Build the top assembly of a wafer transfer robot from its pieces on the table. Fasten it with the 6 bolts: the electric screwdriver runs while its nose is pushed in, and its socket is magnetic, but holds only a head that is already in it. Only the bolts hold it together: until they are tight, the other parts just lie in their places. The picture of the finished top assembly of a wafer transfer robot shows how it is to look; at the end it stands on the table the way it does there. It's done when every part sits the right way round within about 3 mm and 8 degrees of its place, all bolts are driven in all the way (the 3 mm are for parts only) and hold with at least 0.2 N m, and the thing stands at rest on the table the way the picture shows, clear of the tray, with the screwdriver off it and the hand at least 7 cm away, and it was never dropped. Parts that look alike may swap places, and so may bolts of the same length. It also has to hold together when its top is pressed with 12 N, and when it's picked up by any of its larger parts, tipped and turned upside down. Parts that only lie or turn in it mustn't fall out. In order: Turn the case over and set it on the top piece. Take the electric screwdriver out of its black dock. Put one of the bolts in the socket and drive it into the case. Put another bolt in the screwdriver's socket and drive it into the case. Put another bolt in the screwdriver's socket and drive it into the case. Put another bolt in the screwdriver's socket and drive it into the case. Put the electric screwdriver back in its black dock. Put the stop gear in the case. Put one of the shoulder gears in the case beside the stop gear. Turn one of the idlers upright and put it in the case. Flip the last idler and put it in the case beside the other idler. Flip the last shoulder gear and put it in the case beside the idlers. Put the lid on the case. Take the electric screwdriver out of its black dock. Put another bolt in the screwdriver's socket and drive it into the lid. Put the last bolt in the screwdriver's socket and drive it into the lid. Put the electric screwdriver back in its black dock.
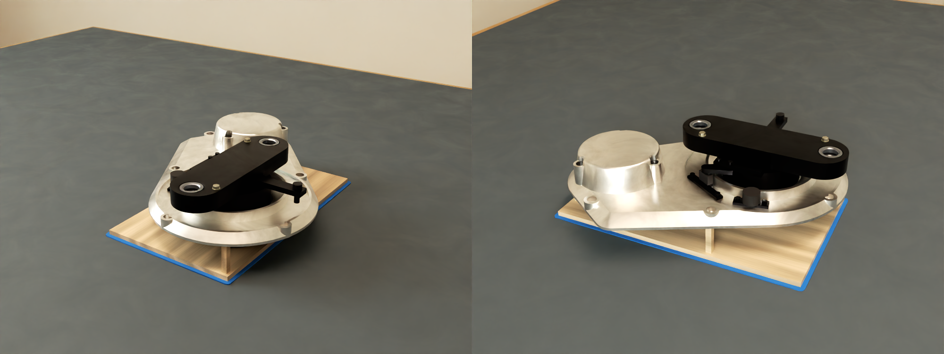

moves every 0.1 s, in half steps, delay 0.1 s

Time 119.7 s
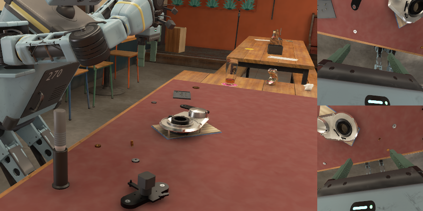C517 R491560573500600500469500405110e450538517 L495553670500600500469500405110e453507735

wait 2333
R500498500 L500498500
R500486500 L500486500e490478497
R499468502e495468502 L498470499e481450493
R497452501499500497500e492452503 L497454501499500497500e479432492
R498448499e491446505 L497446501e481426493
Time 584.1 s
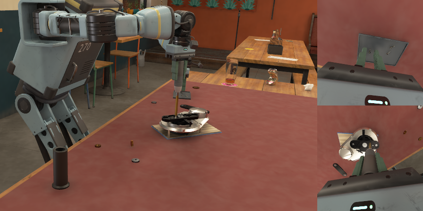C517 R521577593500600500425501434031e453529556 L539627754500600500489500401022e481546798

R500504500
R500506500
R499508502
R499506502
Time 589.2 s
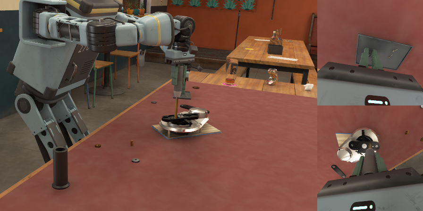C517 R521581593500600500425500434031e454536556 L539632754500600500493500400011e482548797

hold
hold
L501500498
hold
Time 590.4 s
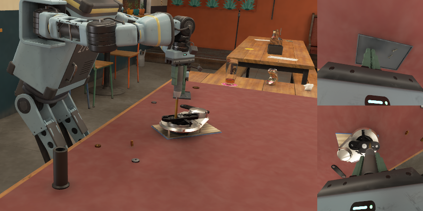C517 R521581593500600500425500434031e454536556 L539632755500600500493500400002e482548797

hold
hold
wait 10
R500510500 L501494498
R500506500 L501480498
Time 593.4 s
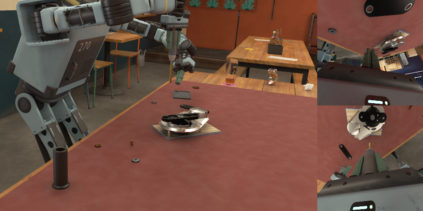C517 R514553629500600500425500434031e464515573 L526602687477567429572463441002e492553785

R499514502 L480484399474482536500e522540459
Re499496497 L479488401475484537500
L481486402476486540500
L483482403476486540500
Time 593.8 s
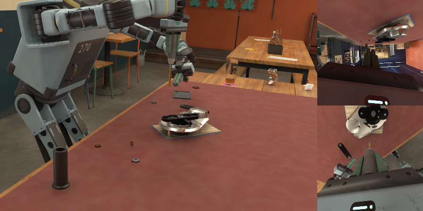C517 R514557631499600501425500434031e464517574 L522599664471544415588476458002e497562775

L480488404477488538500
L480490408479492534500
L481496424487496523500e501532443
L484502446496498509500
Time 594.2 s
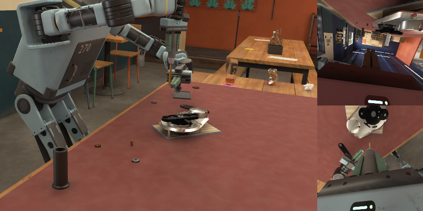C517 R514556631500600501425501434031e464516574 L518596643469520407595497468002e498574761

L489504463499498502500
L490508475
L495504487
L498502495
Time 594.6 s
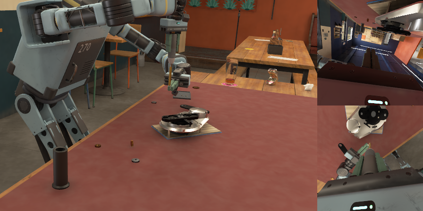C517 R514556631500600501425500434031e464516574 L515596633470517406595500469002e499577754

R500498500 L498500499
hold
hold
hold
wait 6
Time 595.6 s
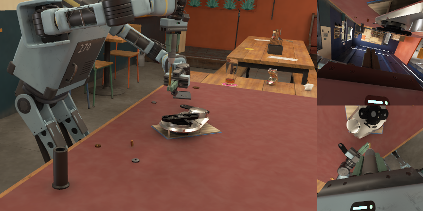C517 R514556631500600501425501434031e464516574 L515597633470517406595500469002e499577753

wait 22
L500498496
L497498492
L496496489
L497492492
L500490496
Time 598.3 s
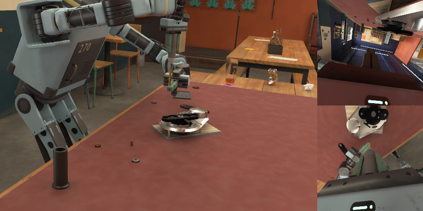C517 R514556631500600501425501434031e464516574 L514596631470517406595500469002e499577752

L501490498
L500490500
L500488500
L500486500
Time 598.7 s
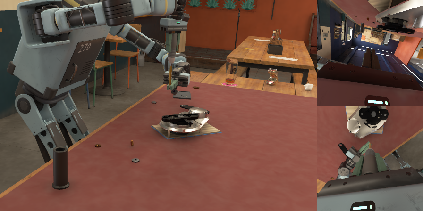C517 R514556631500600501425501434031e464516574 L514595631470517406595500469002e500576752

L500486500
L500488500
L500490500
hold
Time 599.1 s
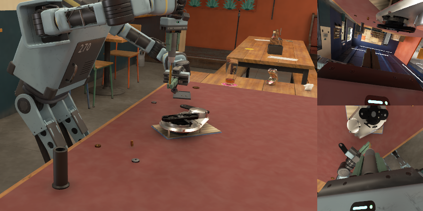C517 R514555631500600501425501434031e464515574 L514593631470518406595500469001e500575753

hold
hold
L501496498
L499504497
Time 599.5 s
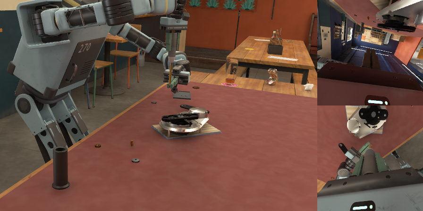C517 R514555631500600501425501434031e464515574 L514593631470518406595500469002e501575753

L498510499
L500508500
hold
hold
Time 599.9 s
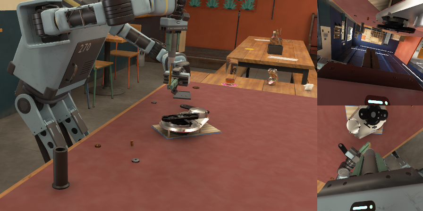C517 R514556631500600500425500434031e464515574 L514594630469517406595500469002e500576752

hold
hold
hold
hold
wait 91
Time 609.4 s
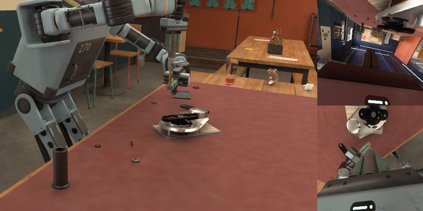C517 R514556631500600500425500434031e464516574 L514594631470517406595500469002e500576752

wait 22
L500500500500500500514
L500500500500500500509
hold
hold
L499500506
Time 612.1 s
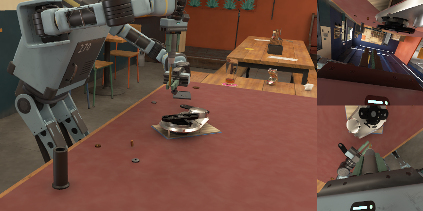C517 R514556631500600501425501434031e464516574 L514594630470517406595500469011e500576752

L504498520
R505500494 L508496533500502496511
R515504478 L511496545499504484500
R527510458 L513500555498506468500e495480542
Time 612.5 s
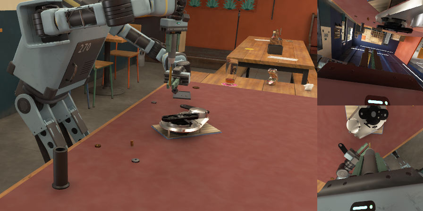C517 R515556630500600501425501434031e464516573 L515594634469518406595499469011e499575755

R541518438 L510504558499510451500
R549526426 L506506556500514440500
R550538424 L506508556499518437500
R546546433 L506508556499520437500
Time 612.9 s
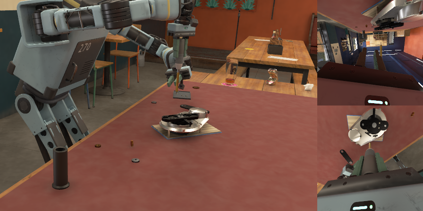C517 R523560618500600501425500434031e463519571 L517594647470527408586467462022e498571765

R533550449 L506506556500522440500
R522546468 L505506558502524441500
R510536485 L505506558502526441500
R503526495 L505506558500528440500e490476535
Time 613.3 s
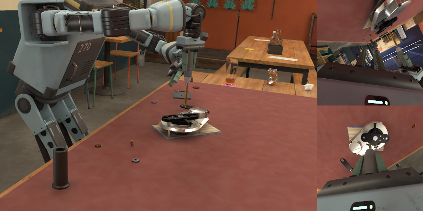C517 R531571606500600501425501434031e463525570 L519596659472541413555433450022e495567773

R501518498 L505506558501532443500
R500512500 L507506559502534445500
L507508559502534445500
L505510558502536445500
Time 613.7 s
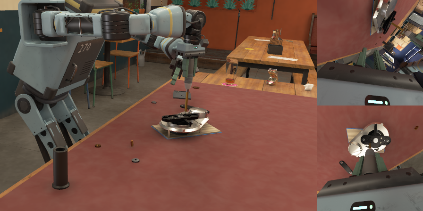C517 R531576605500600501425501434031e463528569 L520597672474554420508419442022e492562781

L503510557503538448500
L506508556503540448500
L508510557504542451500
L508512557506542452500
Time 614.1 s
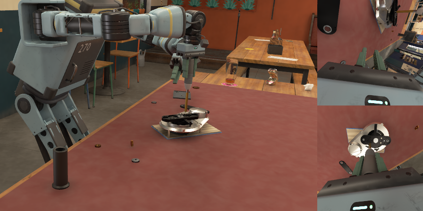C517 R531576605500600501425501434031e463528569 L522600687477567430454429447022e488558788

L506512556505544453500e487478523
L505514558504546455500
L507514559506548456500
L505516558507550459500
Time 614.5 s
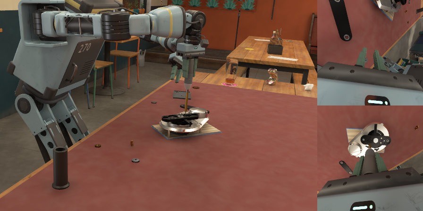C517 R531576605500600501425501434031e463528569 L523602698480576438421451464022e485555792

L508516557508552460500
L508516557508552461500
L506516556507552463500
L503518557508554464500
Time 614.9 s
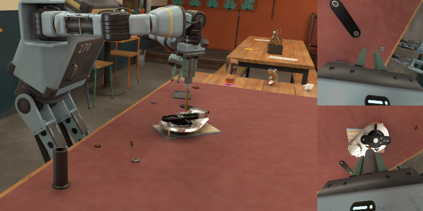C517 R531576605500600501425501434031e463528569 L524606711484585450402480498022e482552795

L504518555509556467500
L506520556510556469500
L508520557512558470500
L507520559513558473500
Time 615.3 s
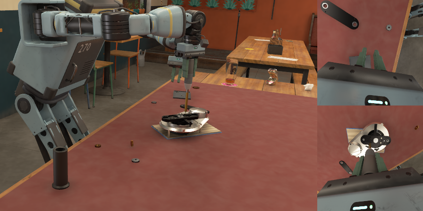C517 R531576605500600501425501434031e463528569 L526610725488593464410505543022e478550799

L505520558512558475500
L505520558513560477500
L508518557514560480500e491484509
L508520557514560480500
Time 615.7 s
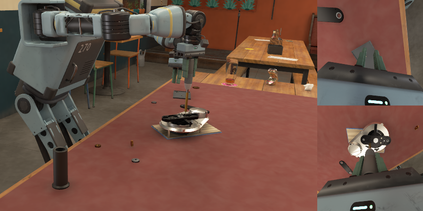C517 R531576605500600501425501434031e463528569 L527615738492597478440513579022e475547802

L508518557515562483500
L506520556516562485500
L506518556517562488500
L504522551515556492500
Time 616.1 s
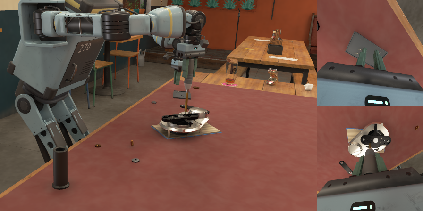C517 R531576605500600501425501434031e463528569 L529618749497599490479509597022e473546803

L503530539512542494500
L503534526508526497500
L502530510504512497500
L501520503
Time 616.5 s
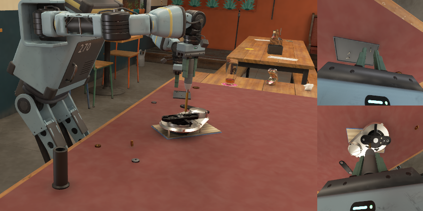C517 R531576605500600501425501434031e463528569 L529625758500600500513500599022e472546804

L500510500
hold
hold
hold
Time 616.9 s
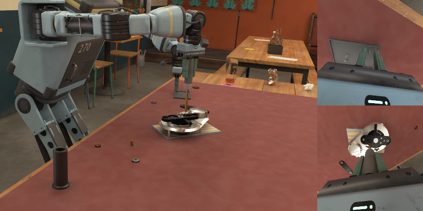C517 R531576605500600501425501434031e463528569 L530627758500600500513500599022e472547803

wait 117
R500502500
R501504498
hold
R500500500
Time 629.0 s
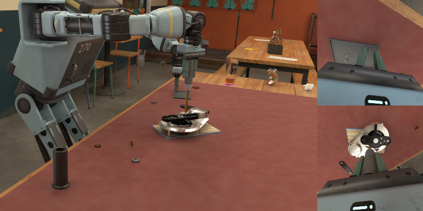C517 R531577605500600501425501434031e463528569 L530627758500600500513500599022e472547803

R500504500
R500506500
R500506500
R500498500
hold
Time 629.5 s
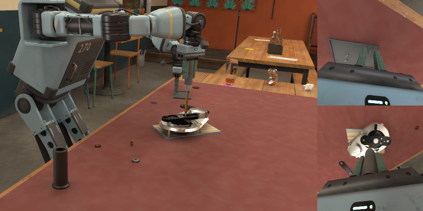C517 R531578605500600501425501434031e463529569 L529627758500600500513500599022e472547803

hold
hold
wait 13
R498496499
R498494499
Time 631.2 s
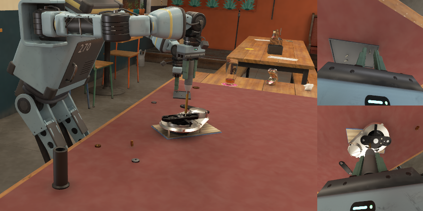C517 R531577605500600501425500434031e463529569 L530627758500600500513500599022e472547803

hold
R499500502
R499504502
R500506500
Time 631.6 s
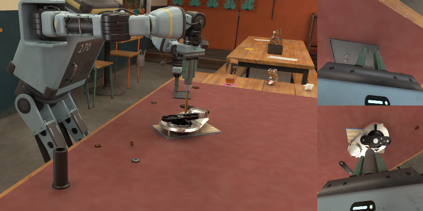C517 R531577605500600501425501434031e463529569 L530627758500600500513500599022e472547803

R500506500
R500498500
hold
hold
hold
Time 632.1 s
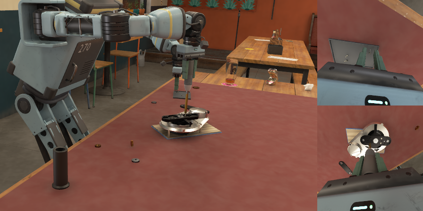C517 R531577605500600501425500434031e463529569 L530628758500600500513500599022e472547803

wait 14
R498496499
R498494499
hold
R500500500
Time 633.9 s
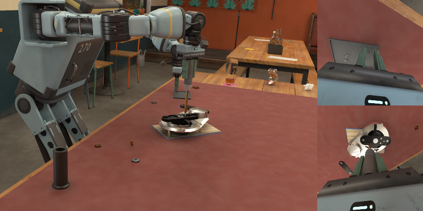C517 R531577605500600501425501434031e463529569 L530627758500600500513500599022e472547803

R500504500
R500506500
R500506500
R500506500
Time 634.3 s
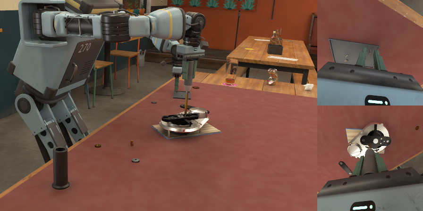C517 R531578605500600501425501434031e463530569 L530627758500600500513500599022e472547803

R500506500
R500504500
hold
R500498500
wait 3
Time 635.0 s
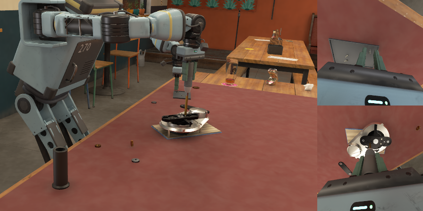C517 R531579605500600501425501434031e463530569 L530627758500600500513500599022e472547803

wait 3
R500500500
R500506500
R500512500
R500514500
R500512500
hold
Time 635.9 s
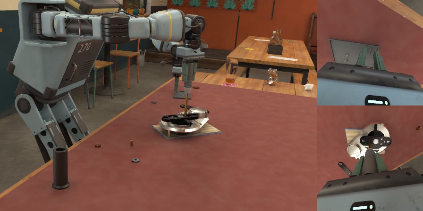C517 R531580605500600501425501434031e463531569 L529627758500600500513500599022e472547803

R500512500
hold
hold
hold
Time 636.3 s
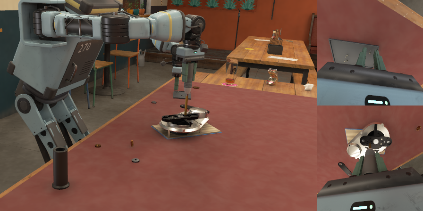C517 R531580605500600501425500434031e463531569 L529627758500600500513500599022e472547803

hold
Re500540500
R500512500
hold
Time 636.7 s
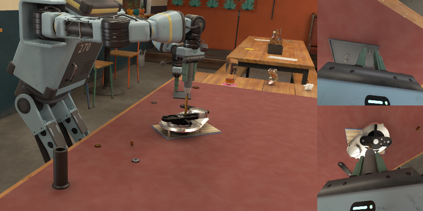C517 R531581605500600500425500434031e464533569 L529628758500600500513500599022e472547803

hold
hold
R498512499
hold
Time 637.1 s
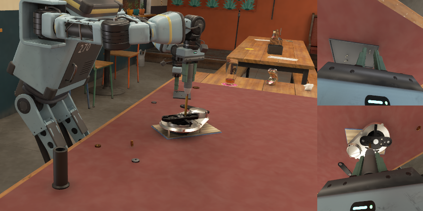C517 R531581605500600501425501434031e463535569 L529627758500600500513500599022e472547804

R500512500
R500514500
hold
hold
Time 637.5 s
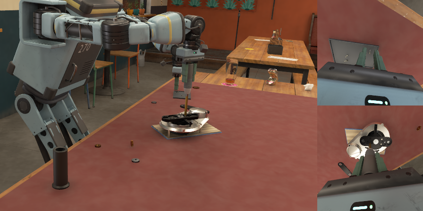C517 R531581605500600500425501434031e463535569 L529627758500600500513500599022e472547804

hold
hold
hold
hold
